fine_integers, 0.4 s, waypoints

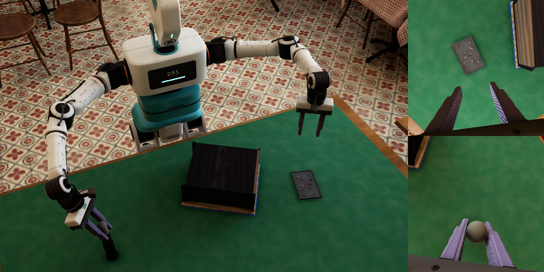R 618 -417 928, 20 37 -91, 87 -49 0, 34. L 525 437 1018, 1 2 -100, -51 -86 -2, 59. Base. Camera 1451 -347 2160, -66 24 -71, 36 93 -2
61819,-41684,92755,-24796,-14467,-5444,3352,52518,43717,101810,-30105,8340,-10,5880,0,0,0

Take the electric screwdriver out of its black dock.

61910,-41704,97823,-24802,-14465,-5477,81,52460,43752,101844,-30116,8359,-61,5880,-7,2,-1
